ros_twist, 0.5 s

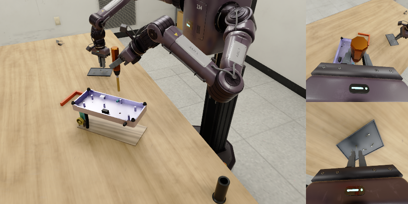R 493 -449 48, 0 0 -100, 59 -81 0, 9. L 537 42 307, 58 -50 -64, -65 -76 0, 30. Base. Camera 757 924 782, -33 -73 -60, -91 41 0

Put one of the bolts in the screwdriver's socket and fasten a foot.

right_twist: {linear: {x: 0.000, y: -0.001, z: 0.000}, angular: {x: 0.00, y: 0.00, z: 0.00}}
right_gripper: {position: 0.010}
left_twist: {linear: {x: 0.019, y: -0.231, z: -0.015}, angular: {x: -0.01, y: 0.00, z: -0.07}}
left_gripper: {position: 0.020}
cmd_vel: {linear: {x: 0.000, y: 0.000}, angular: {z: 0.000}}
